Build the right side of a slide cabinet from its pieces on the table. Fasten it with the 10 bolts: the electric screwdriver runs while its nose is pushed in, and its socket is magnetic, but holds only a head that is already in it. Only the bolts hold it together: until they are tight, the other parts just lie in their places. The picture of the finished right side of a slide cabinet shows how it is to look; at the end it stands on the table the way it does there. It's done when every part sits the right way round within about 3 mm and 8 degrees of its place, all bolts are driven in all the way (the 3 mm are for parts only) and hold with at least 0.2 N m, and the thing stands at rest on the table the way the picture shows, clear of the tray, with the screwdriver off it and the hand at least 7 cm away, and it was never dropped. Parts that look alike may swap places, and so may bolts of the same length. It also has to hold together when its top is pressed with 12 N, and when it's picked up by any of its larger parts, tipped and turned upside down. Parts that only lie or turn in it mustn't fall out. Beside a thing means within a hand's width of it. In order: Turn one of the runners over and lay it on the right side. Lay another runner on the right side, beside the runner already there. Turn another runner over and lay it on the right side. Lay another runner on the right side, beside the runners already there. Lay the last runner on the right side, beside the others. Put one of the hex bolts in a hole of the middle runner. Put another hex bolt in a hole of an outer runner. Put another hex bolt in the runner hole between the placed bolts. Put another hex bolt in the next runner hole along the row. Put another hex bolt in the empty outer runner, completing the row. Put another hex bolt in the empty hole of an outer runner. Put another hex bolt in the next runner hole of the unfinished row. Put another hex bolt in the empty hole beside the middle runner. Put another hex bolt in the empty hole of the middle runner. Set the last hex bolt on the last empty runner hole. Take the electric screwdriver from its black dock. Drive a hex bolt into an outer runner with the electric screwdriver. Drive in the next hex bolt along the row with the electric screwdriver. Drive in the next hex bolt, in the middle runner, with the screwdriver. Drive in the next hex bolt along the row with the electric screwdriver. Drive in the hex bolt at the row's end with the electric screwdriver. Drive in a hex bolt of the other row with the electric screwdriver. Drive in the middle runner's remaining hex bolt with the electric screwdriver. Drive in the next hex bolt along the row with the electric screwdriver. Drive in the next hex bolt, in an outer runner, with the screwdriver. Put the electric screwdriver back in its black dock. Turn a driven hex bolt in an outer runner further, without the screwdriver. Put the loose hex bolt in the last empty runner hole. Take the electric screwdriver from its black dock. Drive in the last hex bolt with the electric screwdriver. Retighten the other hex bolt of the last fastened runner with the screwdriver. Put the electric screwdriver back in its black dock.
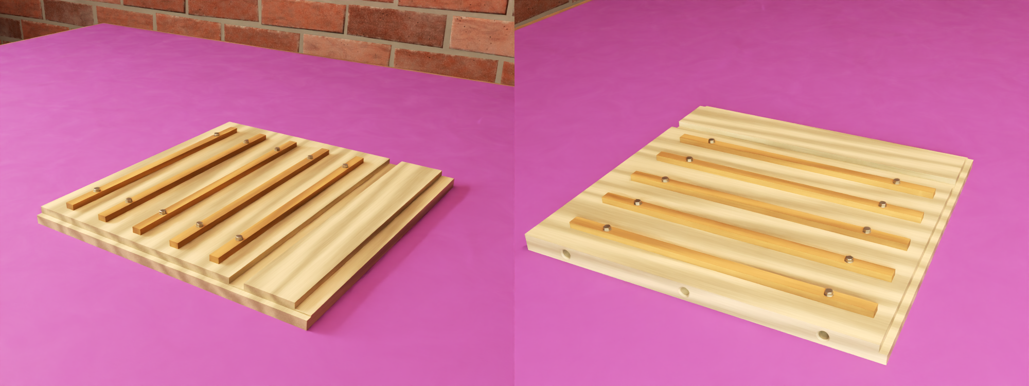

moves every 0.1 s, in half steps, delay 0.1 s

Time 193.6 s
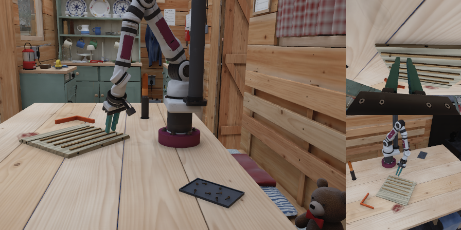C512 R440582549475587543433516428016

R492490453510440489500
R495490452510440489500
R497494451511440491500
R498496448512440492500
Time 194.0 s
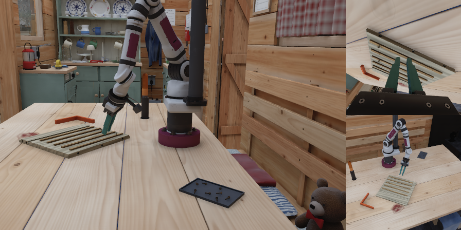C512 R438580540465586536472527408016

R500496447514440492500
R502494446515442493500
R503494444515442493500
R507496442515442493500
